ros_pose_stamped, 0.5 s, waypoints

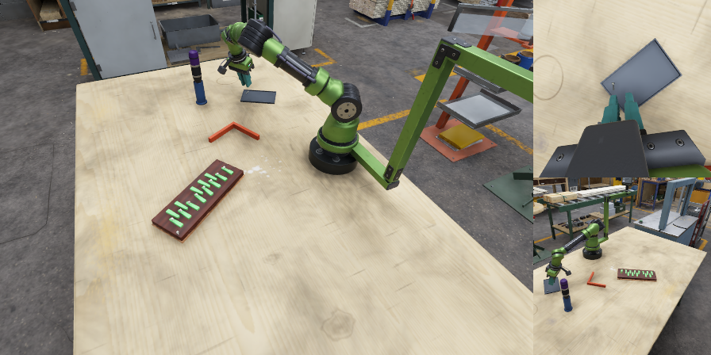R 126 -488 831, -28 -16 -95, -52 85 1, 13. Camera 520 583 1430, -29 -63 -72, -91 41 1
pose: {position: {x: 0.1264, y: -0.4879, z: 0.8312}, orientation: {x: 0.268, y: -0.950, z: 0.040, w: 0.157}}
gripper: {position: 0.0130}

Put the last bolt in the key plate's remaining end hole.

pose: {position: {x: 0.1047, y: -0.5204, z: 0.7973}, orientation: {x: 0.212, y: -0.942, z: 0.059, w: 0.252}}
